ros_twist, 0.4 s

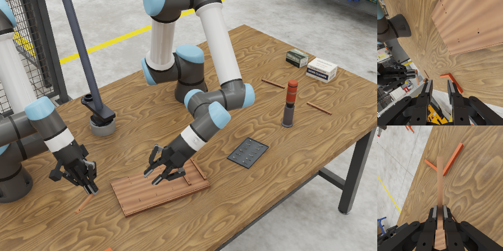R 407 -273 172, 53 13 -84, -71 -47 -52, 9. L 485 -94 160, -24 -77 -60, 60 37 -71, 29. Camera 1312 -627 1140, -60 49 -63, 65 76 -2

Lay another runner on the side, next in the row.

right_twist: {linear: {x: 0.002, y: 0.221, z: -0.051}, angular: {x: -0.16, y: -0.40, z: 0.83}}
right_gripper: {position: 0.000}
left_twist: {linear: {x: -0.002, y: -0.001, z: -0.001}, angular: {x: -0.01, y: 0.00, z: -0.01}}
left_gripper: {position: 0.029}
